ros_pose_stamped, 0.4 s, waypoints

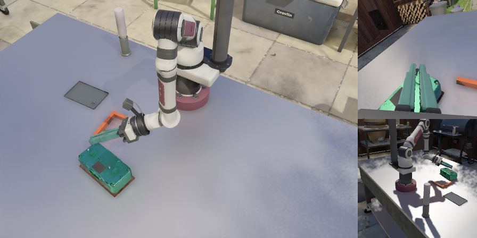R 410 -95 120, 57 -75 -32, -81 -47 -35, 6. Camera 783 442 936, -54 -34 -77, -52 86 -1
pose: {position: {x: 0.4096, y: -0.0953, z: 0.1199}, orientation: {x: 0.647, y: -0.492, z: 0.562, w: 0.156}}
gripper: {position: 0.0060}

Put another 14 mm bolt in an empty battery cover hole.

pose: {position: {x: 0.4259, y: -0.0738, z: 0.1049}, orientation: {x: 0.698, y: -0.314, z: 0.601, w: 0.229}}
gripper: {position: 0.0034}
